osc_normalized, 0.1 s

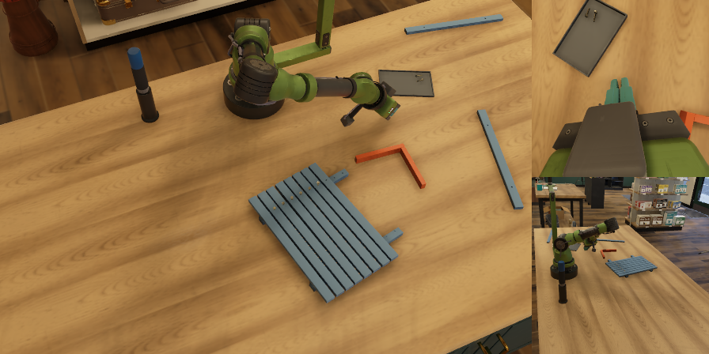R 205 307 27, -18 60 -78, 96 28 0, 6. Camera 1026 -385 1171, -53 22 -82, 38 92 -1

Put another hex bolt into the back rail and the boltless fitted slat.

[0.024, -0.028, 0.061, -0.047, -0.010, -0.014, 0.86]
